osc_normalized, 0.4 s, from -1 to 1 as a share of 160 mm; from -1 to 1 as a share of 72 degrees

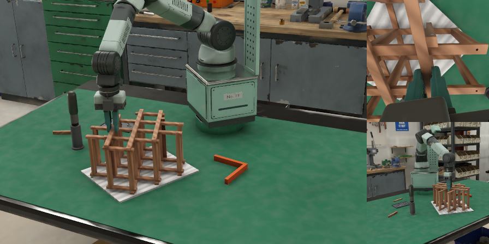R 480 262 180, 0 0 -100, 93 -36 0, 13. Camera 739 1894 896, -27 -88 -40, -95 31 -3

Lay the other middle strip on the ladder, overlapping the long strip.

[0.001, 0.001, -0.032, 0.000, 0.000, 0.000, 1.00]
